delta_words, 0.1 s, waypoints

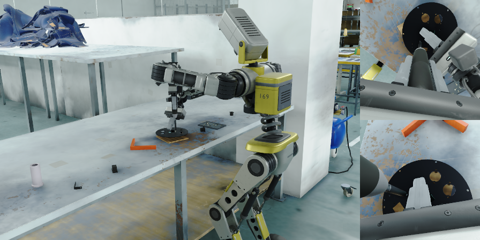R -76 590 1934, -35 71 -61, -86 1 50, 0. L -40 466 1922, 1 100 0, 14 0 99, 31. Base. Camera 649, -1 27 96, 100 3 0

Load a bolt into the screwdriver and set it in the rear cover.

R left 1 down 9 near 1 tipaway 0 L up 1 tipleft 1 close 31 B500500500
